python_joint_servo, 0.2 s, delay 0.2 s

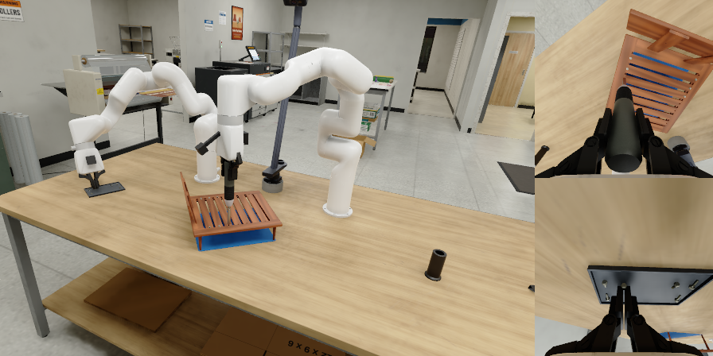R joints 97 -34 -144 113 0 48 63, 428 -665 35, 14 35 -93, -92 39 0, 2. L joints 8 8 26 101 -4 72 5, 499 58 273, 1 0 -100, -50 -87 0, 32. Camera 1315 540 646, -85 -37 -38, -42 91 5
right.servo_j([1.700, -0.599, -2.518, 1.973, 0.001, 0.845, 1.094])
right.gripper.move(0.002)
left.servo_j([0.140, 0.139, 0.446, 1.761, -0.067, 1.249, 0.080])
left.gripper.move(0.032)

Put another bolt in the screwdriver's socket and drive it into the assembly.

right.servo_j([1.703, -0.535, -2.504, 1.970, 0.019, 0.908, 1.072])
right.gripper.move(0.000)
left.servo_j([0.141, 0.138, 0.447, 1.781, -0.068, 1.228, 0.082])
left.gripper.move(0.000)
